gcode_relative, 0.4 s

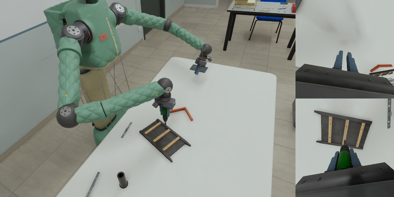R 728 -286 188, 0 0 -100, -100 0 0, 31. L 728 379 76, -21 -36 -91, 60 -78 17, 14. Camera 1070 -1028 1011, -40 65 -65, 88 46 -8

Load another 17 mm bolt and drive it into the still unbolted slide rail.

T1 G91 G1 X-0.1 Y0.1 Z0.1 A0.0 B0.0 C0.0 S0.0
T2 G91 G1 X2.6 Y92.5 Z-2.1 A10.0 B-7.0 C-5.2 S13.6
